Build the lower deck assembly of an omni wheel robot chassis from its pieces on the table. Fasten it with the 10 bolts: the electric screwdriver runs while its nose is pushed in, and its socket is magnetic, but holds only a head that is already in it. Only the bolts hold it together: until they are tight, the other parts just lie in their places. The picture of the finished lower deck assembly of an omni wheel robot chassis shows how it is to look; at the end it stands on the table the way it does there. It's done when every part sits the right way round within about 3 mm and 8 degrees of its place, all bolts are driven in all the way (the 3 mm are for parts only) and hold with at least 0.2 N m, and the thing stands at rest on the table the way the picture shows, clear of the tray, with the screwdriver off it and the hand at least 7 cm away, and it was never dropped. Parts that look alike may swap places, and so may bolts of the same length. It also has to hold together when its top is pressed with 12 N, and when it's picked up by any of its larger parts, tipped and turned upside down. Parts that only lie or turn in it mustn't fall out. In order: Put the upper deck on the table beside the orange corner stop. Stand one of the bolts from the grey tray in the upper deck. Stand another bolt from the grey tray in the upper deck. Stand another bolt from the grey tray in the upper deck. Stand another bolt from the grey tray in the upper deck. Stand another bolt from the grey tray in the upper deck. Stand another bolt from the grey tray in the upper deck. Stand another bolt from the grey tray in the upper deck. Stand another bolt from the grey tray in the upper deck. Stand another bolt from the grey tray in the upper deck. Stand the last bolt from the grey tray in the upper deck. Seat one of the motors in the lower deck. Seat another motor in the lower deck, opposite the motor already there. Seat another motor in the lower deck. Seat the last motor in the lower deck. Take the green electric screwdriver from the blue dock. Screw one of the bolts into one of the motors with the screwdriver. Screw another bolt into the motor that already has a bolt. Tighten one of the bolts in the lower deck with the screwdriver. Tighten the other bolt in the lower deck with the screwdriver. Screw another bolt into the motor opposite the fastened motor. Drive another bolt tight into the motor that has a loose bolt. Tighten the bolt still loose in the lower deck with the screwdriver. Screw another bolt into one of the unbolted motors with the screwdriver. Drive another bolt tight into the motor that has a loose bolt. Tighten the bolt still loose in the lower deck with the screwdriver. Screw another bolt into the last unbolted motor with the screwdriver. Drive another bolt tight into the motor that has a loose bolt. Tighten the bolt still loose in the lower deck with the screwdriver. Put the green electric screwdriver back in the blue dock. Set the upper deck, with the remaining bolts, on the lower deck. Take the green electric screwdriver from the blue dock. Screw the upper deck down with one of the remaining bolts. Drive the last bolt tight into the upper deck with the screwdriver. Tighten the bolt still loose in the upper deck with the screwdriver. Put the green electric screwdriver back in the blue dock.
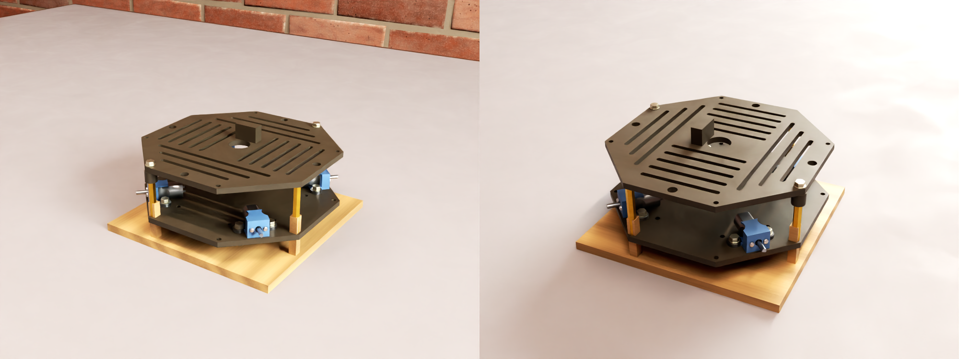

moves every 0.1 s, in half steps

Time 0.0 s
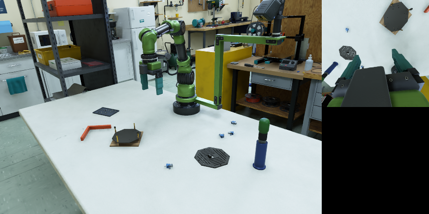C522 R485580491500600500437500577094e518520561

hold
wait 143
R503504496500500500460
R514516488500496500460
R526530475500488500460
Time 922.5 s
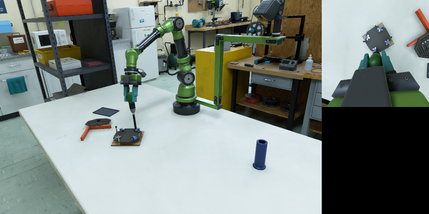C522 R455600519491594466411507544036e517516581

hold
hold
hold
hold
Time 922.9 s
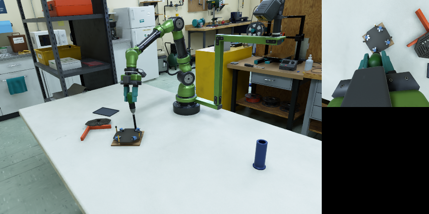C522 R455600519491594466411507544036e517516581

hold
hold
hold
R500502500
R500500500
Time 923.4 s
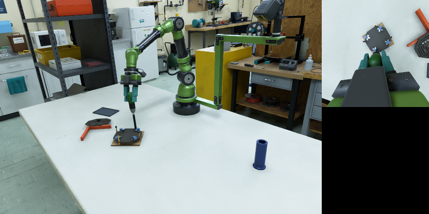C522 R455600519491594466411507544036e517516581

R500498500
R500500500
hold
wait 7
R505500495506500503500
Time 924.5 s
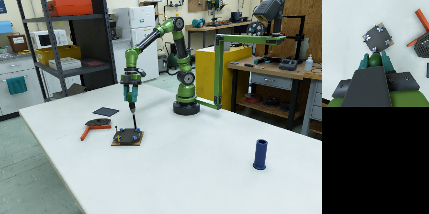C522 R455600519491594466411507544036e517516581

R517502482515500510500
R524502473522500517500
R527502469522500519500
R522502475518500515500
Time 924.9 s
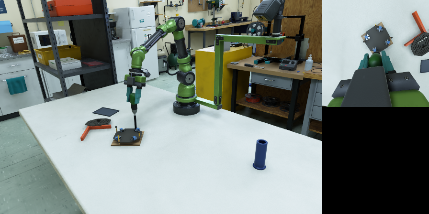C522 R459600513481596479411492545036e519516579

hold
R497500504497500495500
R483498520486500486500
R474498527480500481500
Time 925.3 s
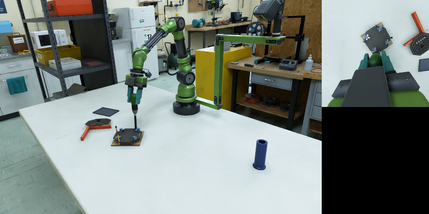C522 R459600514482596478411493544036e518516579

R473500520485500480500
R472504512493500479500
R466504511493500475500
R462506515490500470500
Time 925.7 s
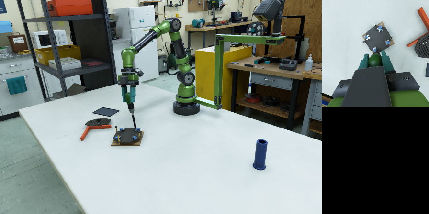C522 R453600517496595470411510544036e511517579

R460510515490500470500
R462512513490502470500
R462514513490502470500
R468512512491500475500
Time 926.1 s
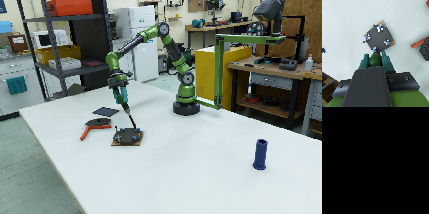C522 R444602521519590462417536542036e496523579

R481506507494500485500
R496496501
R506484497503500506500
R511482495505500509500
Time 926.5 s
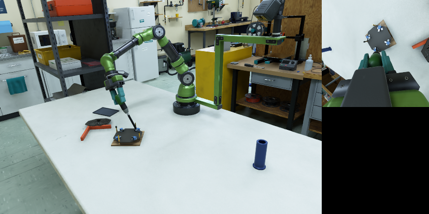C522 R442602521524589460419541541036e493524579

R506488497
hold
hold
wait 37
R500494500
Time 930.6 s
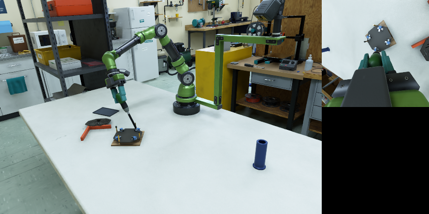C522 R443601521522589461418538542036e494523579

R500476500500502502500
R495456503501506504500
R482440516503510506500
R466438528505516511500
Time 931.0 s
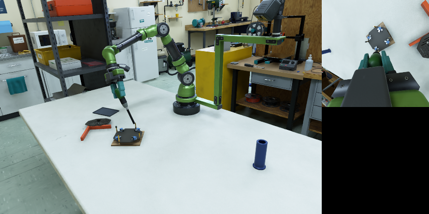C522 R441593522518591461418535546036e498522579

R446456543504520513500
R428476552504522515500
R417488557502522514500
R415492557502522514500
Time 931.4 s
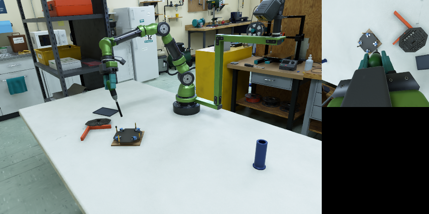C522 R427586533502593462424526559036e498521581

R419496559502522516500
R421498560502524516500
R425500556500524516500
R432510553500522514500
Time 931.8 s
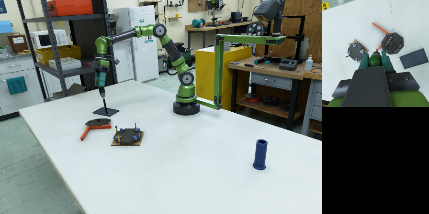C522 R410586546485592465433517572036e494523583

R452528540498516512500
R472542524499510508500
R488542510
R495532503500502502500
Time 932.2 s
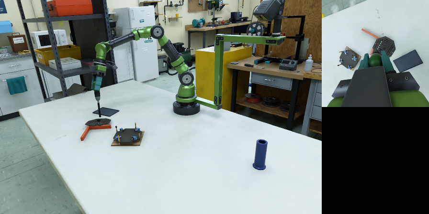C522 R403594552477591466438513577036e491525584

R500516500
R502504498500500500500
hold
R500498500
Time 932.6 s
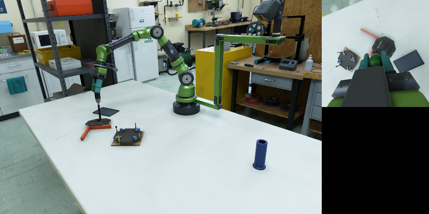C522 R403596552476591466438513578036e491525584

hold
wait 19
R500508498
R501522496
R501528496
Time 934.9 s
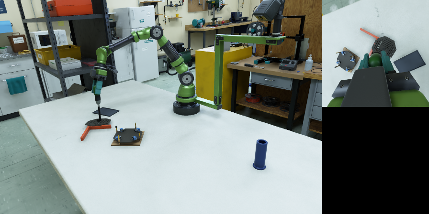C522 R403598551476591466438513578036e490525584

R500520498
hold
hold
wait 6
R500502500
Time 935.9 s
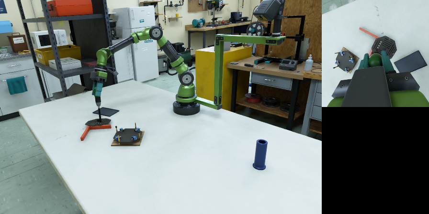C522 R403601551476591466438513578036e490526584

R500508498
R501514496
R500512498
hold
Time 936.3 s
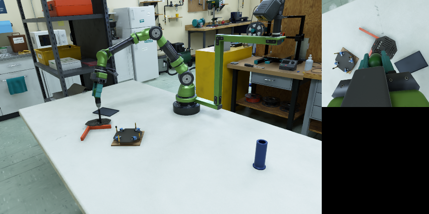C522 R403602551476591466438513578036e489526584

hold
hold
hold
hold
